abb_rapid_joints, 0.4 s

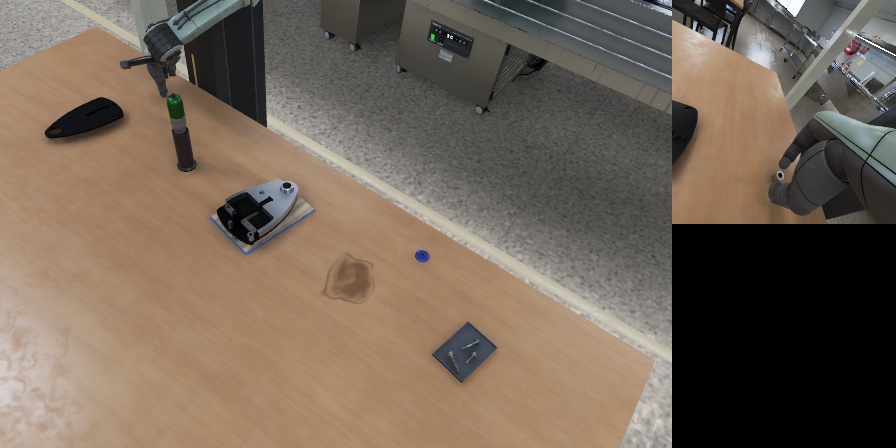R joints 104 -5 77 -39 -86 115, -124 -247 26, -5 3 -100, -85 53 6, 12, tips 19 34 149, 20 78 150, 8 52 90, -13 49 80. Torso joints 844. Base. Camera 988 -984 998, -35 53 -77, 78 62 7
MoveAbsJ [104.5,-5.2,76.8,-38.5,-86.2,115.2], vmax, fine, tool0;
g_MoveTo 11.9;
Set_thumb [19.5,34.3,148.6];
Set_index [20.4,78.1,150.2];
Set_middle [8.1,52.4,89.7];
Set_ring [-13.3,48.7,79.7];
Set_torso [844.4];
Set_base [0.0,0.0,0.0];

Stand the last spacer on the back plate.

MoveAbsJ [104.5,-5.1,76.0,-38.5,-85.6,115.5], vmax, fine, tool0;
g_MoveTo 9.2;
Set_thumb [19.5,36.8,148.6];
Set_index [20.9,75.1,150.2];
Set_middle [7.4,52.4,89.4];
Set_ring [-13.3,48.7,80.3];
